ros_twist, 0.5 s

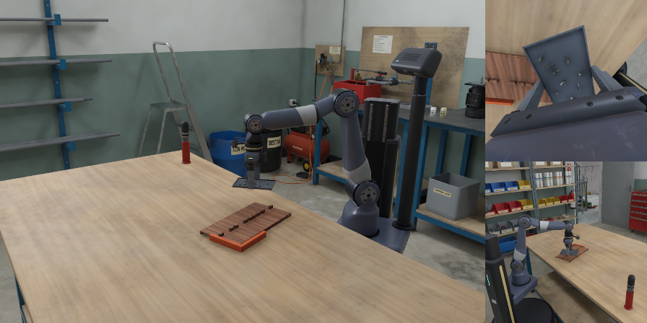R 325 -346 103, 0 1 -100, -96 -26 0, 96. Base. Camera 1689 349 660, -84 -46 -30, -48 88 0

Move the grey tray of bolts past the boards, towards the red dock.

twist: {linear: {x: -0.081, y: -0.145, z: 0.000}, angular: {x: -0.01, y: -0.01, z: 0.02}}
gripper: {position: 0.086}
cmd_vel: {linear: {x: 0.000, y: 0.000}, angular: {z: 0.000}}
